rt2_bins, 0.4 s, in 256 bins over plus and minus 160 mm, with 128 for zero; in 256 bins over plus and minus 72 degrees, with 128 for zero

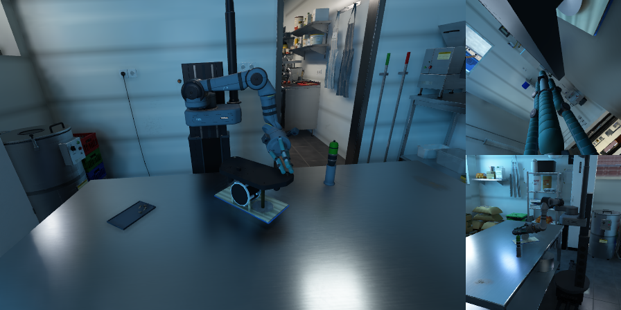R 570 324 157, 97 -1 -24, -24 0 -97, 18. Base. Camera 1293 115 512, -93 2 -37, 4 100 -5

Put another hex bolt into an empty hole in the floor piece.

0 120 108 138 128 128 127 220 128 128 128
